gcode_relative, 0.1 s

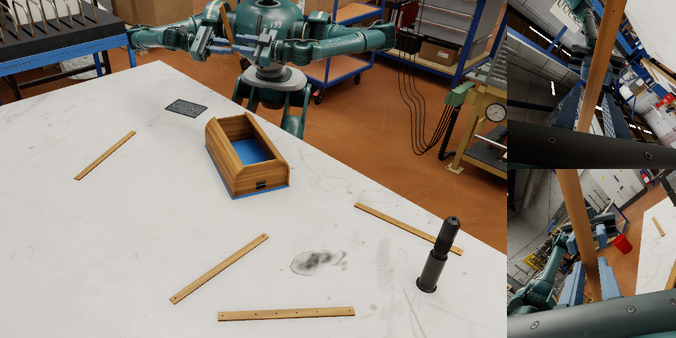R 428 -8 1094, 0 100 0, 86 0 -51, 20. L 442 24 1118, -3 -100 2, 86 -4 -51, 31. Base. Camera 1648 469 1586, -76 -24 -60, -31 95 1

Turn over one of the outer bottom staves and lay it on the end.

T1 G91 G1 X0.0 Y0.0 Z0.0 A0.0 B0.0 C0.0 S19.3
T2 G91 G1 X0.1 Y-2.4 Z0.6
